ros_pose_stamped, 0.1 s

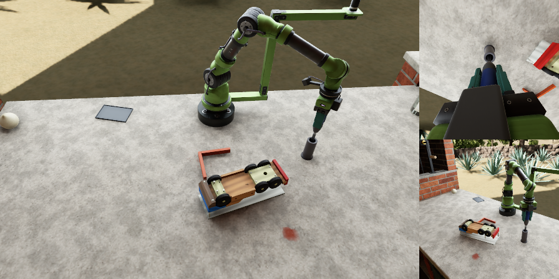R 278 349 950, 1 1 -100, 78 -63 0, 33. Camera 1060 -115 1685, -70 6 -71, 7 100 1
pose: {position: {x: 0.2782, y: 0.3492, z: 0.9497}, orientation: {x: -0.902, y: -0.431, z: -0.006, w: 0.004}}
gripper: {position: 0.0327}

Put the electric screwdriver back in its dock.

pose: {position: {x: 0.2787, y: 0.3481, z: 0.9271}, orientation: {x: -0.902, y: -0.431, z: -0.006, w: 0.003}}
gripper: {position: 0.0225}
